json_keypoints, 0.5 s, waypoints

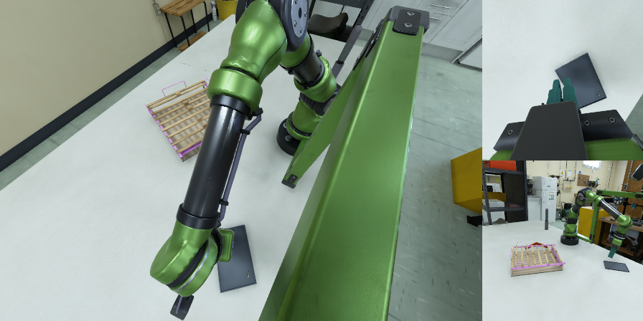R 78 452 94, 7 -14 -99, -92 -38 -1, 8. Camera 12 444 528, 23 -41 -88, -87 -49 0
{"arm": {"points": [69.8, 469.4, 212.7, 90.8, 457.5, 94.3, 65.0, 446.8, 94.1]}}

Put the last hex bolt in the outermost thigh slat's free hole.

{"arm": {"points": [-29.8, 511.3, 171.7, -8.4, 486.1, 55.4, -36.6, 479.7, 55.2]}}
